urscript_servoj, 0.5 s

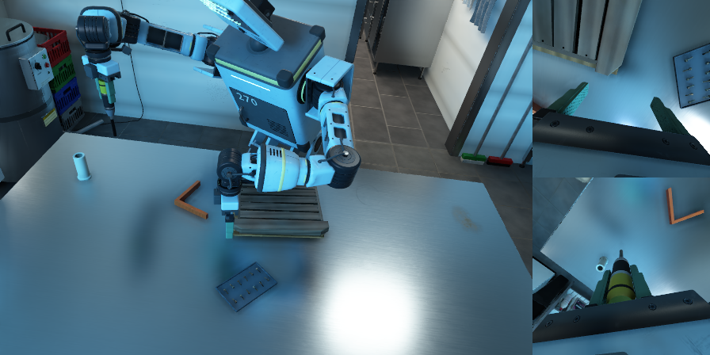R joints 142 39 -90 81 105 -106 43, 560 -260 332, 0 0 -100, 0 100 0, 32. L joints 106 41 -79 95 80 -93 5, 542 218 87, 0 -1 -100, 74 67 -1, 110. Torso joints 372. Base. Camera 1197 753 937, -66 -42 -63, -58 81 7
servoj([2.4721, 0.6869, -1.5755, 1.4078, 1.8304, -1.8509, 0.7540]) # right
rq_move(180) # right
servoj([1.8472, 0.7139, -1.3775, 1.6646, 1.4020, -1.6187, 0.0903]) # left
rq_move(0) # left
set_torso([0.372])
set_base([0.000, 0.000, 0.0000])

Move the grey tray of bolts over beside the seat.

servoj([2.4735, 0.6870, -1.5746, 1.4072, 1.8314, -1.8519, 0.7547]) # right
rq_move(221) # right
servoj([1.8694, 0.7113, -1.3618, 1.2842, 1.3950, -1.5855, 0.0974]) # left
set_base([0.000, 0.000, 0.0002])
